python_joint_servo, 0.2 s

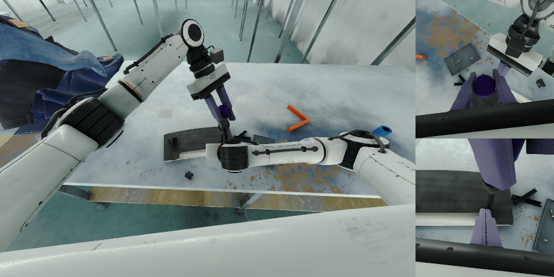R joints 56 32 -88 122 19 -93 93, 453 -95 32, 61 -3 -79, -7 -100 -2, 0. L joints 75 -5 -55 51 89 -102 -85, 462 -109 179, -39 -41 -83, -66 75 -6, 37. Torso joints 329. Base. Head -6 54. Camera 143 -8 529, 58 -6 -81, -10 -99 0
right.servo_j([0.969, 0.553, -1.539, 2.136, 0.324, -1.622, 1.617])
right.gripper.move(0.000)
left.servo_j([1.300, -0.092, -0.968, 0.893, 1.554, -1.775, -1.478])
left.gripper.move(0.037)
torso.move(0.329)
base.move(0.000, 0.000, 0.000)
head.move(-0.105, 0.942)

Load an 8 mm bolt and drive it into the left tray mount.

right.servo_j([0.955, 0.561, -1.542, 2.120, 0.336, -1.604, 1.622])
left.servo_j([1.318, -0.089, -0.957, 0.882, 1.567, -1.797, -1.476])
left.gripper.move(0.027)
